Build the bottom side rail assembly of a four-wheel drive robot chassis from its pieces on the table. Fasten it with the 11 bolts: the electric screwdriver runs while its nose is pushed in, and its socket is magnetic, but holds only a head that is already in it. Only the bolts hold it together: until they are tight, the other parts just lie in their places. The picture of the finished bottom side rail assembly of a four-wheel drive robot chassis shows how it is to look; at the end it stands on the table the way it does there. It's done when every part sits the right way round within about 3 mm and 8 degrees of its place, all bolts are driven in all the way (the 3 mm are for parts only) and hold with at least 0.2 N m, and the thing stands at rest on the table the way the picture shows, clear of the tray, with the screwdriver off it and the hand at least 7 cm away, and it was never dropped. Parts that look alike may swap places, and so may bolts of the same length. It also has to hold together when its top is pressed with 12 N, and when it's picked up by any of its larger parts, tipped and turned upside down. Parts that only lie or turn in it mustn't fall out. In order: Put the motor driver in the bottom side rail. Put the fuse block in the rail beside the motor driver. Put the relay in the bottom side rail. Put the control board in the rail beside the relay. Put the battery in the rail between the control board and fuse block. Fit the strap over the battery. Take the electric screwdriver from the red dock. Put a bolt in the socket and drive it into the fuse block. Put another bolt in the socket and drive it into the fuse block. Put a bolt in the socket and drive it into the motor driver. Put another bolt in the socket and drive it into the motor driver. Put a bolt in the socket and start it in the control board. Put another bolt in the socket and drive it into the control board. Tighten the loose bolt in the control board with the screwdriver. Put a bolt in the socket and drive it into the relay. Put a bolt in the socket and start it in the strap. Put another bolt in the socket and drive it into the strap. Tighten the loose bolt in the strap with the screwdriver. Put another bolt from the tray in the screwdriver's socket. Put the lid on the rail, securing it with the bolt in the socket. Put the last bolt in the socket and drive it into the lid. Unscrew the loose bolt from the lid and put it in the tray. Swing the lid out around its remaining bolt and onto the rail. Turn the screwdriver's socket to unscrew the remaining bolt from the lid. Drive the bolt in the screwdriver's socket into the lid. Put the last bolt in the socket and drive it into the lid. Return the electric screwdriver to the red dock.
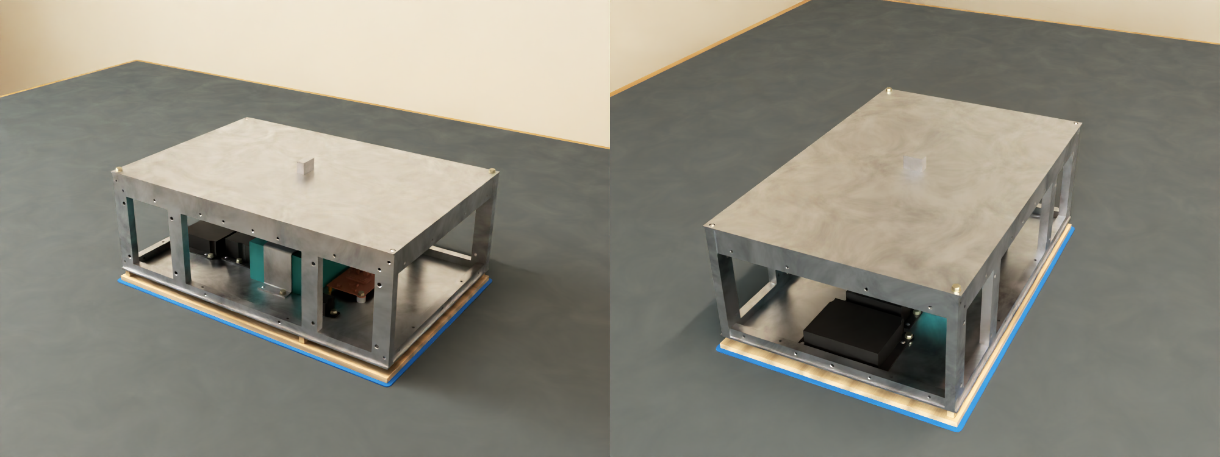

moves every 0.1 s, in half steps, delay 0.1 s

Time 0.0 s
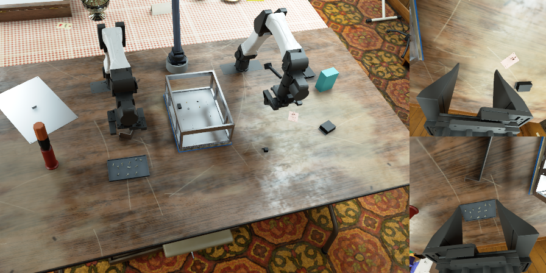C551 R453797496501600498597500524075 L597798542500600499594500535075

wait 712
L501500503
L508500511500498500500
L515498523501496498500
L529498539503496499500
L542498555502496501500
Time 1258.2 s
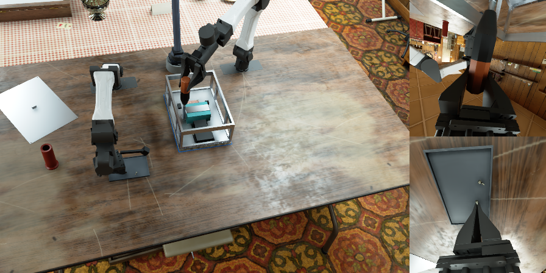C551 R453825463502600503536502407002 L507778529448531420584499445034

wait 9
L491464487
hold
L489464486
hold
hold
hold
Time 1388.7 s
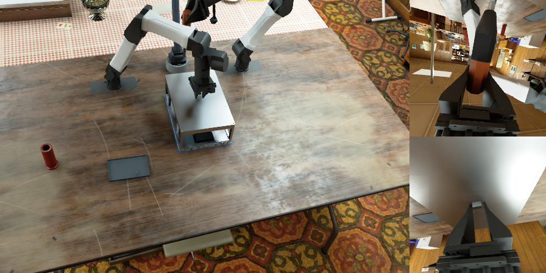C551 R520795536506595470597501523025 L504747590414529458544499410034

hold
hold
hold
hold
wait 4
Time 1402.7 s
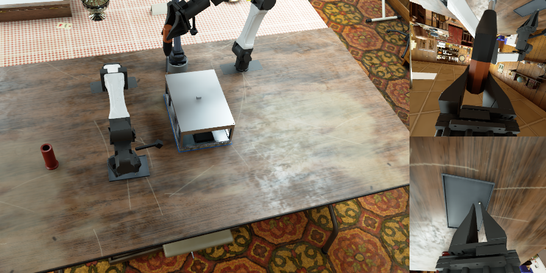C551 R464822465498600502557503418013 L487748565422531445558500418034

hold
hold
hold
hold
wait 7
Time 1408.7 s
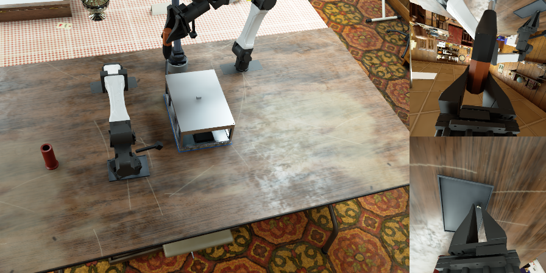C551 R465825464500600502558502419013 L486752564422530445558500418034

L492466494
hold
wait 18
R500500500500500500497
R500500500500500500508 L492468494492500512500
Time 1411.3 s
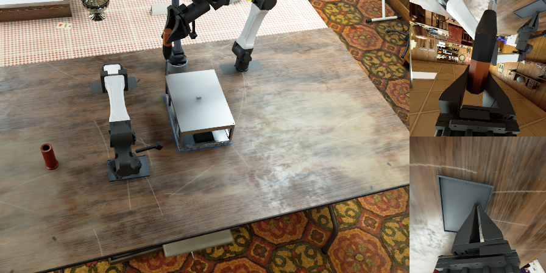C551 R465825464500600502558502419006 L487752565422530445558500418034

R500500500 L528586521522502471500
R500500500500500500508 L537602530526502462500
L542610532529500456500
L545610531529500456500
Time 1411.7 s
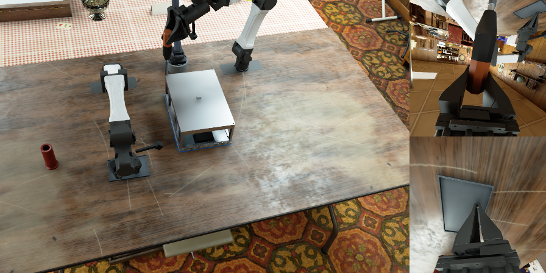C551 R465825464500600502558502419005 L487753565422530445558500418034

hold
hold
hold
L535584524523500467500
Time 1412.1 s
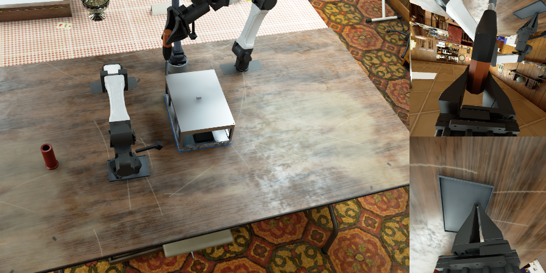C551 R465825465500600503558502419006 L487753565422530445558500419034

L521552515513500478500
L512522508505500489500
L504502502501500498500
L496486498498500504500
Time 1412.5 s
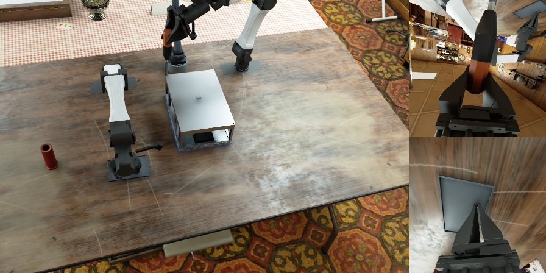C551 R465825465500600503558502419006 L487753565422530444558500419034

L491476495494500508500
L492474494
L492474494493502510500
hold
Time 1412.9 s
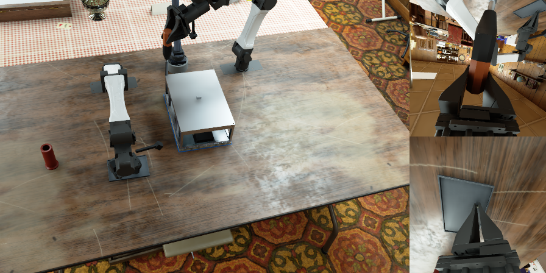C551 R465825465500600503558502419006 L486752565422530445558500419034

hold
hold
L491474495
hold
hold
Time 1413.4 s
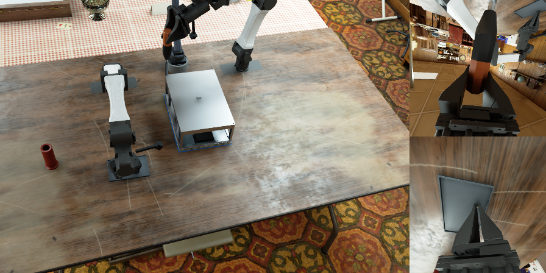C551 R465825465500600503558502419006 L486752565422530445557499418034

hold
hold
hold
hold
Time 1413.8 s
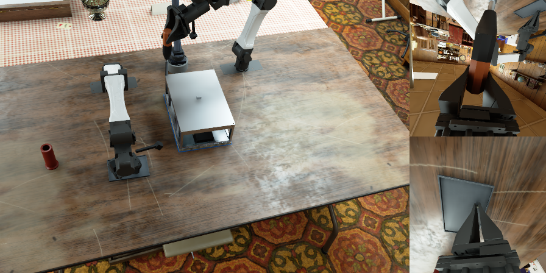C551 R465825465500600503558502419006 L486752565422530445557499418034

hold
hold
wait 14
R501496498
R501492498
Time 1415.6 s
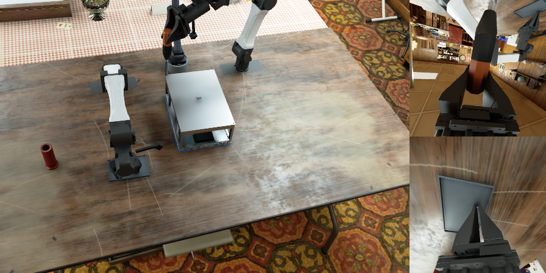C551 R465825464500600503558502419006 L486752565422530445557499418034

R500488500
R502488501
R500490500500508500500
R500494500499524502500
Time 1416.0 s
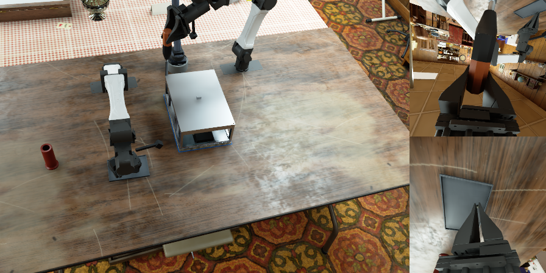C551 R465823464500600502558502419006 L486752565422530445557499418034

R502498501499544502500
R498500499499564502500
R500500500499566502500
R500500500502556501500
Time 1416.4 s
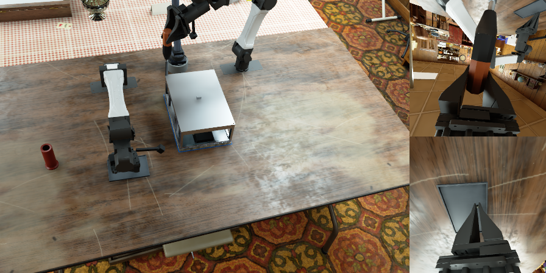C551 R466823465500600503531502405006 L486752565422530445557499418034

R498500504500538500500
R497502510499520502500
R496506512
R495510509
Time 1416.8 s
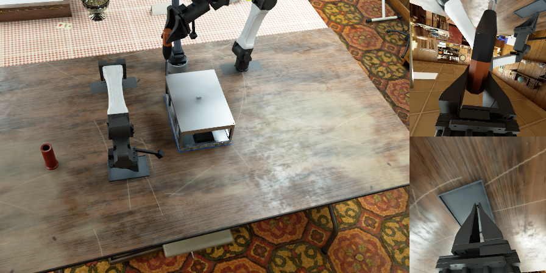C551 R465823466500600503509503400006 L486752565422530445557499418034

R499512506
R499510502
R500506500
hold
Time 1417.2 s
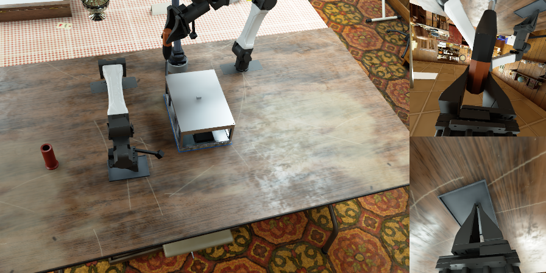C551 R465825467500600503508503400006 L486752565422530445557499418034

hold
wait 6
R500500500499500502514
R500500500499500502508
hold
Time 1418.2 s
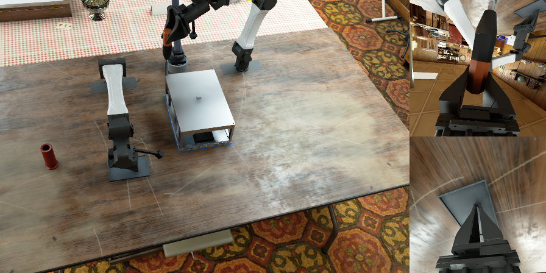C551 R465825467500600503508503400017 L486752565422530445557499418034

hold
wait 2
R499498497
R499492497
R502488496
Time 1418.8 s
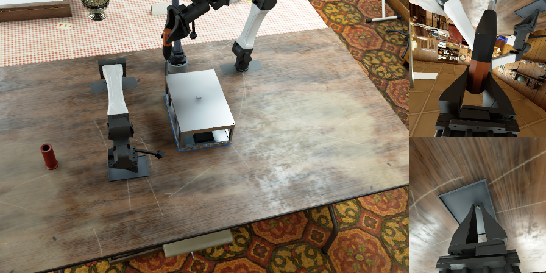C551 R465825467500600503508503400014 L486752565422530445557499418034

R501486498500500500500
R499486497
R500486500
R500490500501492498500
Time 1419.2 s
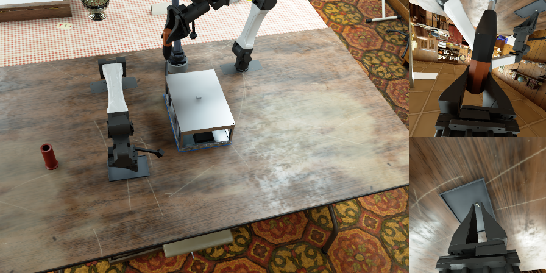C551 R465822466500600503508503400014 L486752565422530445557499418034

R500494500501478498500
R502498501501458498500
R500500500501440498500
R500500500501436498500
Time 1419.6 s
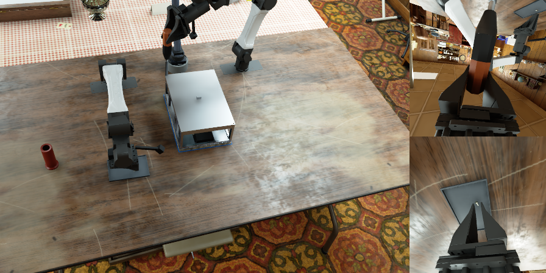C551 R465821466500600503526502404014 L486752565422530445557499418034

R500500500501444498500
R498500499501462498500
R495502497501480498500
R491500495502492496500
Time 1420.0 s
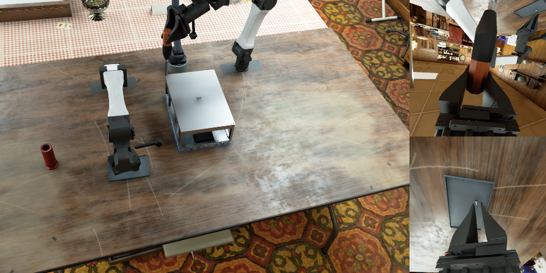C551 R464821466500600502555502417014 L486752565422530445557499418034

R489500495504498497500
R489498495504500497500
hold
R498500499
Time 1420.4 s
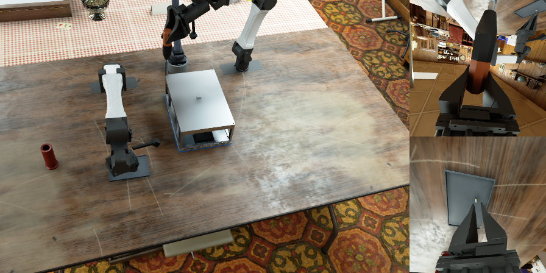C551 R463821465501600504557503418014 L486752565422530445557499418034

hold
hold
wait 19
R500502500500502500500
R499504502500508500500
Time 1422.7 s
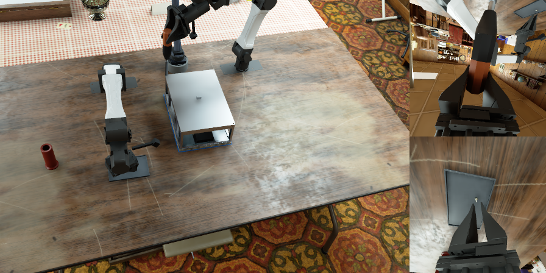C551 R463821465501600504557503418014 L486752565422530445557499418034

R497506501498516499500
R497504501498520499500
R497504501500520500500
R497506501500520500500
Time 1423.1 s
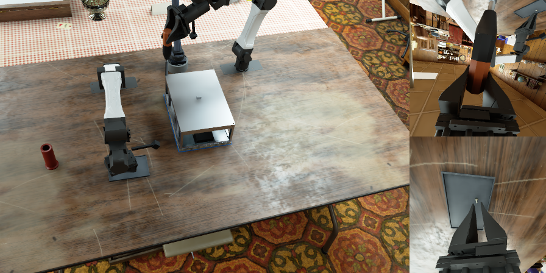C551 R462822465502600504549503413014 L486752565422530445557499418034

R499508502500518500500
R501510503
R503510504
R501508503
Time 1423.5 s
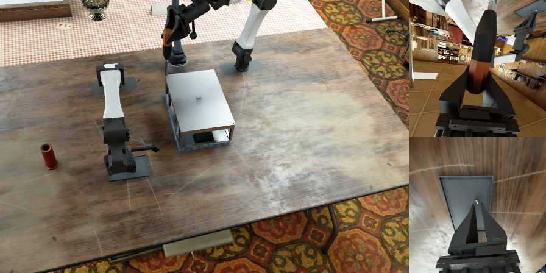C551 R462824466502600504540503409014 L486752565422530445557499418034

hold
hold
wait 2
R501498498498502499500
hold
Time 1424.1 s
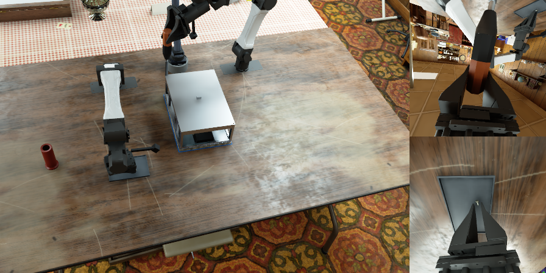C551 R462825466502600504540503408014 L486752565422530445557499418034

R503498499501500498497
R502498501501500498496
R500498500500500500497
R500500500
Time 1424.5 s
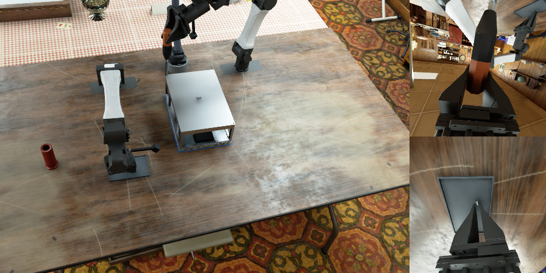C551 R462825466503600504540503408006 L486752565422530445557499418034

R500500500500500500497
hold
hold
hold
